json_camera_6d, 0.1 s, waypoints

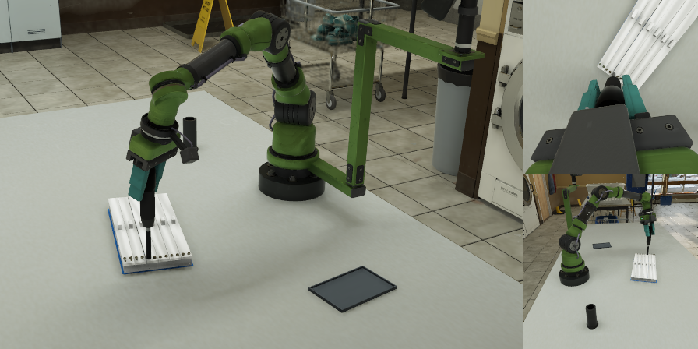R -227 27 1432, -28 81 51, 49 -33 80, 36. Camera 1538, 3 -92 -40
{"arm": {"position": [-0.227, 0.027, 1.432], "rotation": [-0.823, -0.477, 0.309, 0.494, -0.331, 0.804], "gripper": 0.036}}

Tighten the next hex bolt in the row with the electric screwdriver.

{"arm": {"position": [-0.227, 0.030, 1.435], "rotation": [-0.823, -0.477, 0.309, 0.495, -0.334, 0.802], "gripper": 0.000}}
